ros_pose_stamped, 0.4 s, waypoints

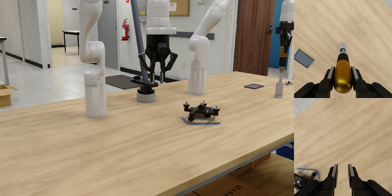R 461 -305 1001, 0 0 -100, -49 -87 0, 22. L 394 631 1026, 0 0 -100, 71 -71 0, 33. Camera 1216 -934 1189, -76 59 -26, 61 79 0
right_pose: {position: {x: 0.4606, y: -0.3051, z: 1.0009}, orientation: {x: -0.967, y: 0.256, z: 0.000, w: 0.001}}
right_gripper: {position: 0.0216}
left_pose: {position: {x: 0.3936, y: 0.6315, z: 1.0260}, orientation: {x: 0.924, y: 0.381, z: 0.002, w: 0.000}}
left_gripper: {position: 0.0332}

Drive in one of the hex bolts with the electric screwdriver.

left_pose: {position: {x: 0.4006, y: 0.5694, z: 1.0761}, orientation: {x: 0.924, y: 0.382, z: 0.001, w: 0.000}}
left_gripper: {position: 0.0003}
